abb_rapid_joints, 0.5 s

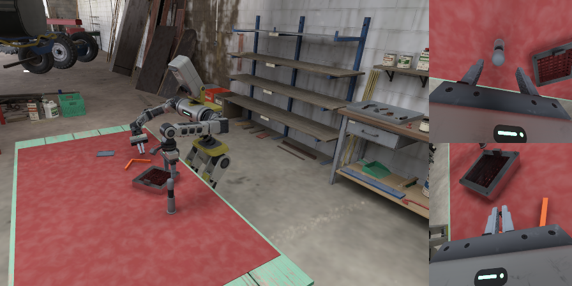R joints 41 55 -54 117 -86 46 -28, 406 -74 95, 17 81 -56, 94 -30 -14, 8. L joints 119 57 -116 66 -76 95 0, 494 451 225, 0 0 -100, -10 -99 0, 70. Torso joints 332. Base. Camera 1048 1488 894, -57 -72 -40, -79 61 3
T_ROB_R: MoveAbsJ [41.2,55.4,-54.5,117.0,-85.6,46.1,-27.6], vmax, fine, tool0;
T_ROB_R: g_MoveTo 8.2;
T_ROB_L: MoveAbsJ [118.9,57.4,-115.7,66.5,-75.7,95.3,0.5], vmax, fine, tool0;
T_ROB_L: g_MoveTo 70.2;
Set_torso [332.3];
Set_base [0.0,0.0,0.0];

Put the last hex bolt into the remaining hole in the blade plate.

T_ROB_R: MoveAbsJ [33.4,51.0,-56.2,120.8,-90.9,34.3,-37.9], vmax, fine, tool0;
T_ROB_R: g_MoveTo 0.4;
T_ROB_L: MoveAbsJ [118.9,57.5,-115.8,66.6,-75.7,95.3,0.5], vmax, fine, tool0;
